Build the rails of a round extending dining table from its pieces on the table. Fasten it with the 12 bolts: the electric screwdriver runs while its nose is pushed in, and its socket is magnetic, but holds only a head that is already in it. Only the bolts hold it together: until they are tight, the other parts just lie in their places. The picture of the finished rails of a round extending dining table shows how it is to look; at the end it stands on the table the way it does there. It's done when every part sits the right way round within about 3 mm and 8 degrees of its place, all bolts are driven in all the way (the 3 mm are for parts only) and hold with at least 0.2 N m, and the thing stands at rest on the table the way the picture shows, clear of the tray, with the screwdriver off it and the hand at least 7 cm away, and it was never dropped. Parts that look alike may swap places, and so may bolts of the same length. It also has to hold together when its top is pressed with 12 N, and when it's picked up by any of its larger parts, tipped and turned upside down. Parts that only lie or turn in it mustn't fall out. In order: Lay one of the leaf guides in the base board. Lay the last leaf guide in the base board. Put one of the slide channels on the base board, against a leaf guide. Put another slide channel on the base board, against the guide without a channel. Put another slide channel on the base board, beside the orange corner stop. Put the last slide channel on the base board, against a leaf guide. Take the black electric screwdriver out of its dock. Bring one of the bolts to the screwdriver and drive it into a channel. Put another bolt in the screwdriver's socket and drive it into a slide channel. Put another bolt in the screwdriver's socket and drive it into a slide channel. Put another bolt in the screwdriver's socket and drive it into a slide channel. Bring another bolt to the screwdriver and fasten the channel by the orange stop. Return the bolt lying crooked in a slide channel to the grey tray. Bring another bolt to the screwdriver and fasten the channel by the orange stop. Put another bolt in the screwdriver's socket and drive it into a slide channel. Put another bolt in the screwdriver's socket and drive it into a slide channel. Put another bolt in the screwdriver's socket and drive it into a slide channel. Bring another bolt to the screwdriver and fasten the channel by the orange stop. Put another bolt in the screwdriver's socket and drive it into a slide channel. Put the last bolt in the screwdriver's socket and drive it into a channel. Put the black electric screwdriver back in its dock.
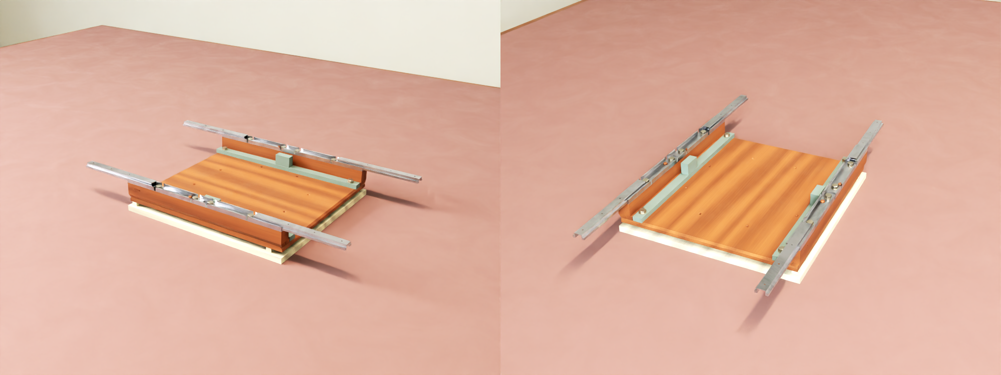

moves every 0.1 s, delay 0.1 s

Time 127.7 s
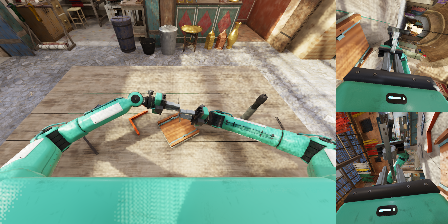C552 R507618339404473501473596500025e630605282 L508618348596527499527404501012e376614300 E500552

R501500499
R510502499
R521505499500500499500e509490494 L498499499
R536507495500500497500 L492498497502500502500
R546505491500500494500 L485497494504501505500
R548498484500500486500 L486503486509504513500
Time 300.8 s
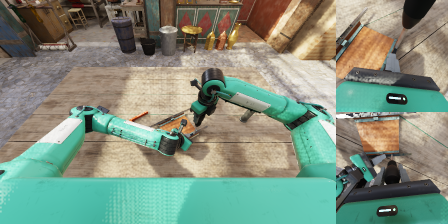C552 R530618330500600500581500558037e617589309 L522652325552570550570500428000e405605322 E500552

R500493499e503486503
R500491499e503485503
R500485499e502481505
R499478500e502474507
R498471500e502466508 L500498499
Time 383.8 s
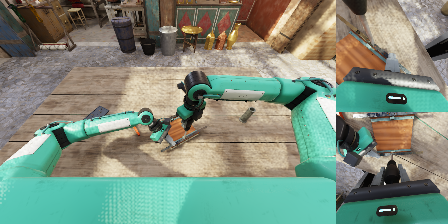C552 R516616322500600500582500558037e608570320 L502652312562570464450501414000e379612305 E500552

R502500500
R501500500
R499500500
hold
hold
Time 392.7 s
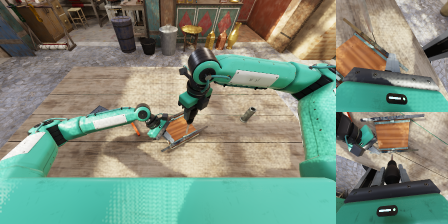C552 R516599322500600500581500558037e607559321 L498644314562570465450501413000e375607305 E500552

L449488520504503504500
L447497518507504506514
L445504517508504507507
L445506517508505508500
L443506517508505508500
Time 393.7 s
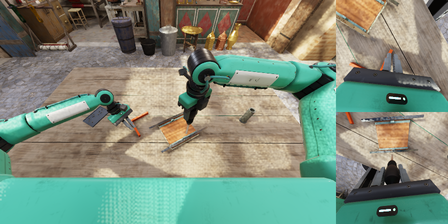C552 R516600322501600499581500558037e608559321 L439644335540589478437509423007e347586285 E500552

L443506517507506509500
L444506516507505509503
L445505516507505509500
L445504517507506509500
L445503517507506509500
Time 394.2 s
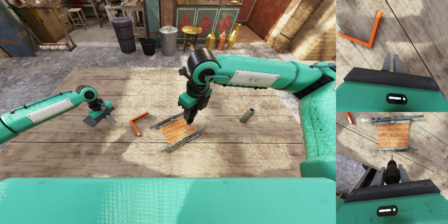C552 R516600322501600499581500558037e608559321 L412647344526595486429509430010e342582278 E500552

L445503517506506509503e494491494
Re500498500 L446504517506506510500
L445505517506505510500
L449507516506505509500
L454511514505505508500
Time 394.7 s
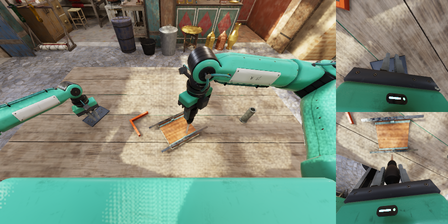C552 R516598322501600500581500558037e608557321 L383649354509599495421504439013e339576274 E500552

L468515510504504506500
L484518504502502503504
L496513500
hold
hold
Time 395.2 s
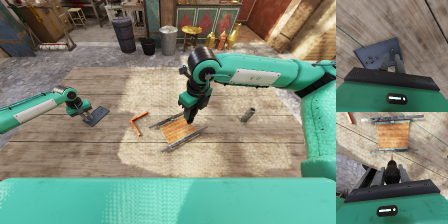C552 R516599322501600499581500558037e608557321 L368657358501600499417501444017e339577273 E500552

hold
hold
L501499500500500501503
hold
L501498499500500500495
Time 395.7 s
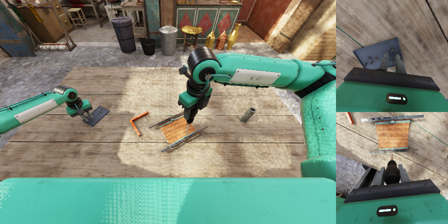C552 R516599322501600499581500558037e608557321 L369657359500600500417500444020e339578273 E500552

hold
hold
L501499499
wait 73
L502501499500497500503
L504505497501491501500
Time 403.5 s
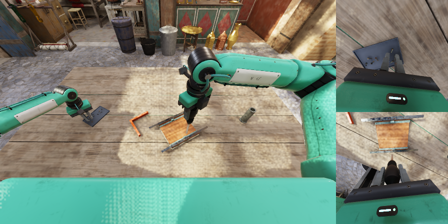C552 R516599322501600499581500558037e608557321 L368657359501600499417500444015e339578273 E500552

L504509495501487501496
L503510495500490500500
L502509497500495500500
L501506500
L501503500
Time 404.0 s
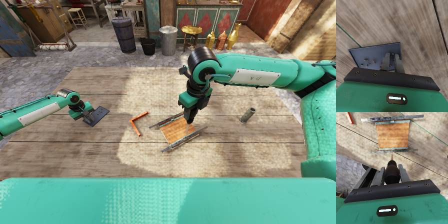C552 R516599322501600499581500558037e608557321 L370662357500600500427500432014e339579273 E500552

hold
L501500499500500500486
hold
L501500499
hold
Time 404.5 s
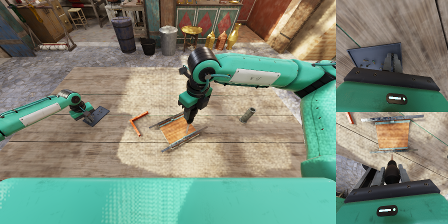C552 R516599322501600499581500558037e608557321 L370662358500600500427500432006e340580274 E500552

hold
L502499497
L504499495
L504499496
L503499498500500500514
L501499499500500500504
hold
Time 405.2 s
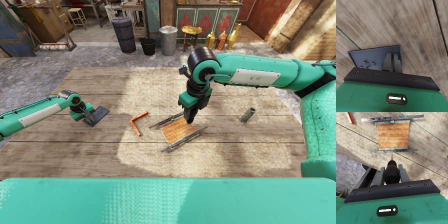C552 R516599322501600499581500558037e608557321 L371662357500600500427500432018e339579273 E500552

hold
hold
L499499501
L498500503
L498500503
hold
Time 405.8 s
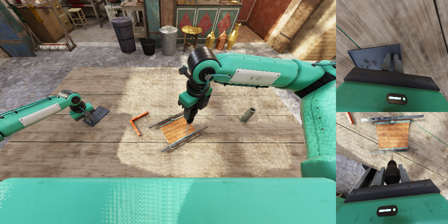C552 R516599322501600500581500558037e608557321 L370662357500600500427500432010e340580274 E500552

hold
L500500500500500500490
hold
hold
hold
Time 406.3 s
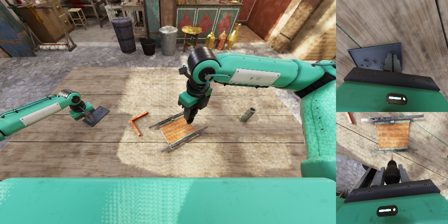C552 R516599322501600499581500558037e608557321 L370662358500600500427500432002e340580274 E500552

hold
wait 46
R499499498500505500500 L501494498
R497499497500514500500 L502484498
R494499495500524500500 L511473497498499498500
R492498493501533500500 L525467493495499495500
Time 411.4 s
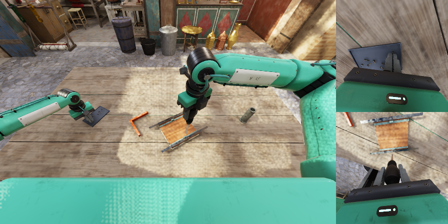C552 R515599321501600499588500547037e607557322 L370659357500600500427500432002e339578273 E500552

R490499492501538500500 L541473489491500491500e504497512
R489499493500539501500 L551486486488500489500
R489499493500540501500 L557495485487500487500
R490498493500539500500e489492505 L558497485487500487500
R491498493500534500500 L559497485487500487500e514513522
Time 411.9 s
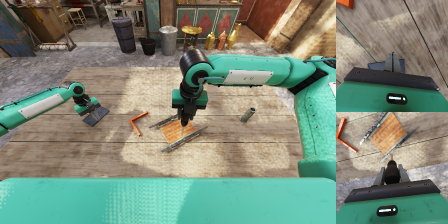C552 R509599318500600500598500479037e601554325 L394650351518597481428500431002e343581280 E500552

R493498495500525500500 L559496485487500487500
R497498497500515500500 L560496485487499487500
R500499498500507500500 L560498483487499487500
L559496483487500487500
L559495485487500487500e521518521
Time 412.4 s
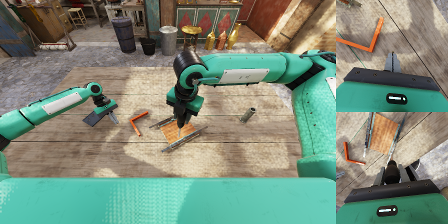C552 R507598316500600500586500449037e598552326 L425648343539583460428500431002e351589290 E500552

L560495485487500487500
L560495485487499487500
L558495485487499487500
L558494485488499487500
L558495486488500487500
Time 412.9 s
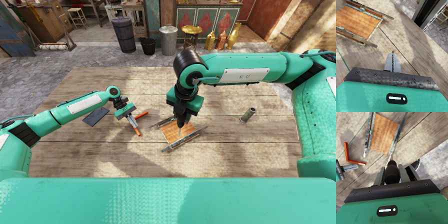C552 R507598316500600500586500449037e598552326 L452646336554563444428500430002e361597298 E500552

L557496486487500487500e532525514
L557496486487500487500
L557495486487499488500
L555493485488499488500
L549493485490499490500
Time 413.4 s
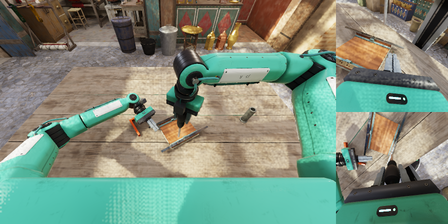C552 R507598316500600500586500449037e598552326 L482644329566534432428499430002e378611304 E500552

L541494483493500493500
L533495480496500496500e518511502
L526497479
L519497481
L513498486
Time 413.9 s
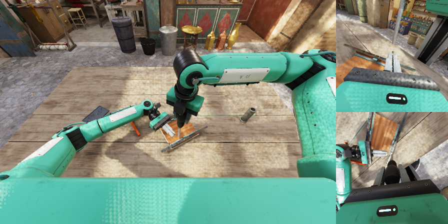C552 R507598316500600500586500449037e598552326 L502641320569518430429499430002e389620304 E500552

L507499492
hold
hold
L500499499
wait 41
L501497498500500499500
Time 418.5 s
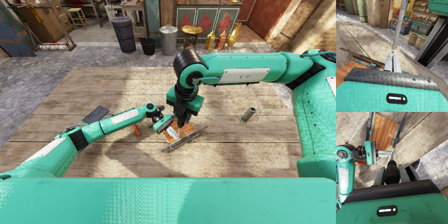C552 R507598316500600500586500449037e598552326 L506641316569518430429499430002e391621304 E500552

L502494498
L501494499
L500496500
L500498499
L500498498
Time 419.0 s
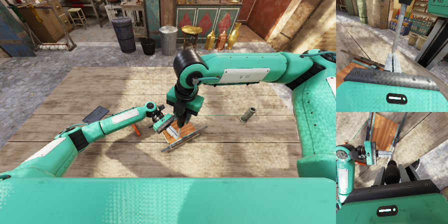C552 R507598316500600500586500449037e598552326 L507639316569518430429500430002e391621304 E500552

hold
L501499498
hold
L501499499
L500498500
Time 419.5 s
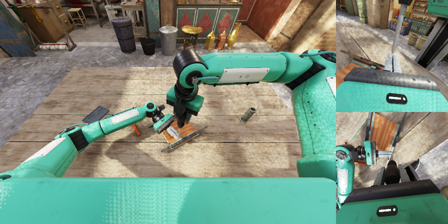C552 R507598316501600499586499449037e598552326 L507639315569518430429500430002e391621304 E500552

hold
hold
hold
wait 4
R500499499501492501500
R500499499501482501500 L500499499
